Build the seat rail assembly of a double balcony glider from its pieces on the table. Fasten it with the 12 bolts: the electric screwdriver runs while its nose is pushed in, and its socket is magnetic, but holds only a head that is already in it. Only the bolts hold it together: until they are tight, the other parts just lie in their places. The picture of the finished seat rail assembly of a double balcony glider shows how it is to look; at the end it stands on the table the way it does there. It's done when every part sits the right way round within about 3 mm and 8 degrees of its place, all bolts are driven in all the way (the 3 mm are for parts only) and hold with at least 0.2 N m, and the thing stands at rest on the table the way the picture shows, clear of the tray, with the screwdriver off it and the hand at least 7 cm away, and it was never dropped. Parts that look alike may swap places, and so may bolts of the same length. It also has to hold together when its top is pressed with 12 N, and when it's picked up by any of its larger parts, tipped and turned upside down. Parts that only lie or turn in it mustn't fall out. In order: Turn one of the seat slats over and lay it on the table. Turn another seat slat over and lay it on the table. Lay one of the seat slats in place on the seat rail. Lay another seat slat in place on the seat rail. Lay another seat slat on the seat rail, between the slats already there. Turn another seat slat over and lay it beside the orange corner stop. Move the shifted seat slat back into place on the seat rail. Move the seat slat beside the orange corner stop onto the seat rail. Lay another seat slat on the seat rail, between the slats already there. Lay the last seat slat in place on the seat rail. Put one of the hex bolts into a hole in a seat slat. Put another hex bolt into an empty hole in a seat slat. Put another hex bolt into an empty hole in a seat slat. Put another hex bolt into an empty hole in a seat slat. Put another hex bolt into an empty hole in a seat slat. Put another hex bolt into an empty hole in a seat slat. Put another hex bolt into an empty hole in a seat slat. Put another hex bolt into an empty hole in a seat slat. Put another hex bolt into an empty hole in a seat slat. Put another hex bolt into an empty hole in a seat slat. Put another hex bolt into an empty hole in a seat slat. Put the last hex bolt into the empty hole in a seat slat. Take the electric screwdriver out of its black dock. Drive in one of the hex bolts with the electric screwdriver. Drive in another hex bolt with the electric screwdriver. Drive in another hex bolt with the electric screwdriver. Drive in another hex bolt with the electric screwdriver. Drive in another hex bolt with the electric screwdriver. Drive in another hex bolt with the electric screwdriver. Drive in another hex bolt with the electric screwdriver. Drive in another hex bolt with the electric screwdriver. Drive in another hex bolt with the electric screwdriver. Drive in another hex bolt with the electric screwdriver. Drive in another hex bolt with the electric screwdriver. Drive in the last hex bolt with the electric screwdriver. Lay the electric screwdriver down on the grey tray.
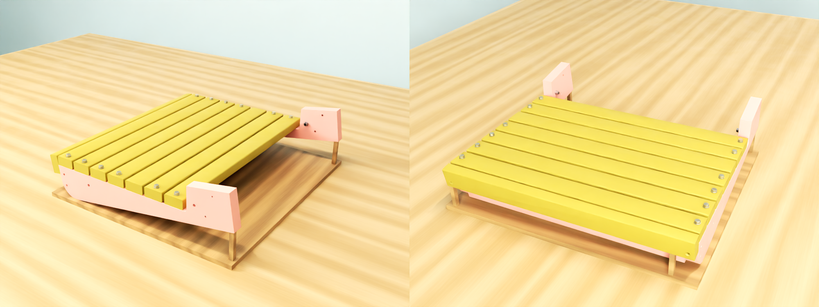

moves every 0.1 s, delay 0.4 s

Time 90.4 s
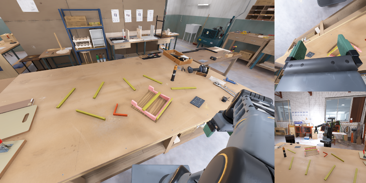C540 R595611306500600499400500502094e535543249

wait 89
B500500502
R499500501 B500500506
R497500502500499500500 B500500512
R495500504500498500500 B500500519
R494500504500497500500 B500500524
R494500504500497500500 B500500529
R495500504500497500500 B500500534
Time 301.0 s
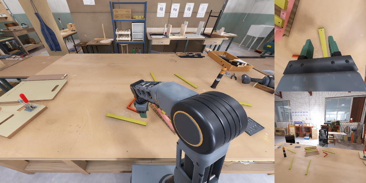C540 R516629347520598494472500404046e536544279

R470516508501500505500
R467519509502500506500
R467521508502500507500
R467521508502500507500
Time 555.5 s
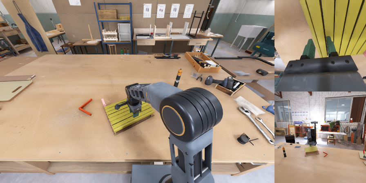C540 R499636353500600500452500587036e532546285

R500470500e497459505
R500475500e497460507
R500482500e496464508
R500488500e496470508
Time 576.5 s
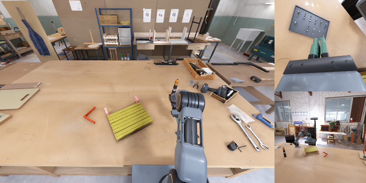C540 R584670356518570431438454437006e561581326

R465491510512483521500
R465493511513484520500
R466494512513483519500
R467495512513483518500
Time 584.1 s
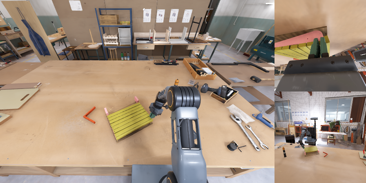C540 R534673373472594482549498413006e547569319

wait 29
R500500500499500500514
R500500500499500500505
hold
hold
hold
hold
hold
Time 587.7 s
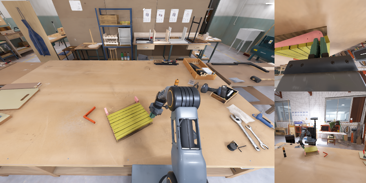C540 R534673373471594482549498413006e547569319

hold
R501499500
R501496500
R501493500500501501506
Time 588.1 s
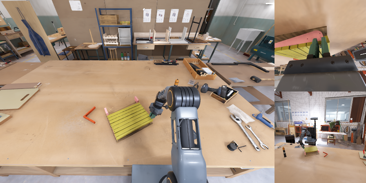C540 R534673373472594482549498413011e547569319

R503490499498506501500
R506488496496511502500
R508490494493518503500
R509494494490524504500
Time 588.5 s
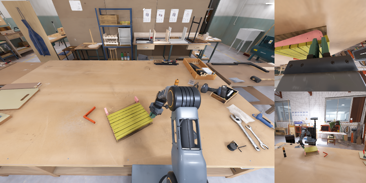C540 R534672373471594482548498412011e547568318

R510497494489527505500
R509498494488528505500
R509498493488528505500
R509499494488527505500
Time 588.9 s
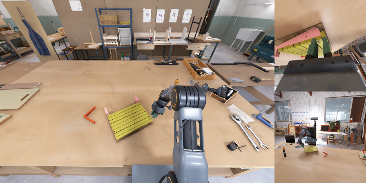C540 R537668371464591481529492405017e549566316

R510500494487527506500
R510500494487527506500
R511500493487526506500
R511500493487526506500
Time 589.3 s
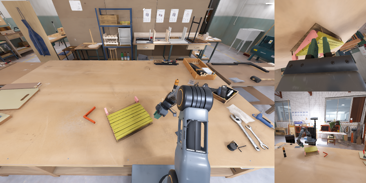C540 R541667368450585484489476404017e555566315

R511500494486526506500
R510500494486526506500
R511501494486526507500
R512501495486526507500
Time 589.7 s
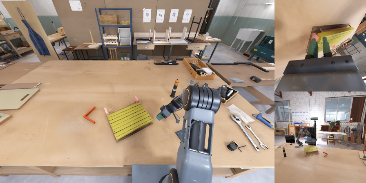C540 R546667365436576492453453425017e562566314

R512501494485526508500
R511501494485525508500
R511501494485525509500
R511501495486525509500
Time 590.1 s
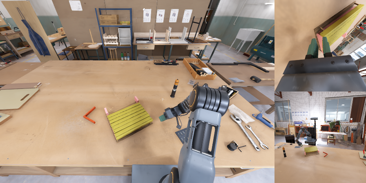C540 R550667363429570502437437456017e566566312

R512501495486525509500
R512502495485524510500
R512503494485524511500
R513503494486524511500
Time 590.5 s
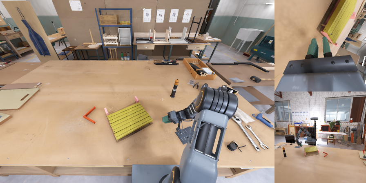C540 R556668360423562518438422502017e572566309

R514502495486524511500
R514502495486524512500
R514503494486524513500
R514504493487524513500
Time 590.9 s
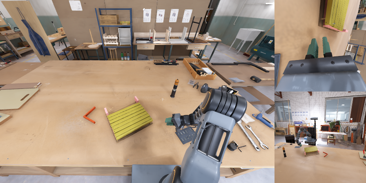C540 R561669357424555534459418540017e577566307

R514504494487524514500
R514504495487524514500
R514504494488523514500
R514504494488523515500
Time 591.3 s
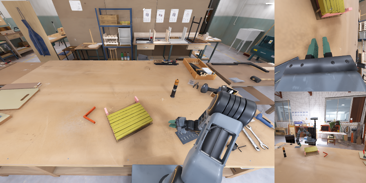C540 R567670355429550550494425566017e582567304

R514504494488524516500
R514504494489524516500
R515504494490523516500
R515504495490523516500
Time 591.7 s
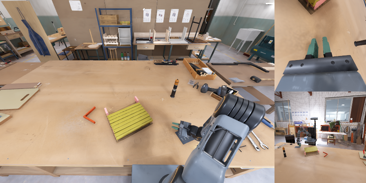C540 R572671352438546563529439574017e585567302

R514504494491523516500
R514505493492523517500
R516507493492523517500
R517508493493521515500
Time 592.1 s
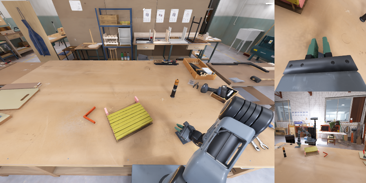C540 R579673349454544577571466562017e589568299

R514511492495516511500
R511514494497510507500
R507512497499505504500
R503509499
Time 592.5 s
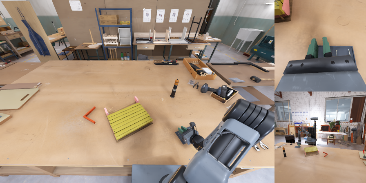C540 R586676346470544585593493536017e593570297

hold
hold
hold
hold
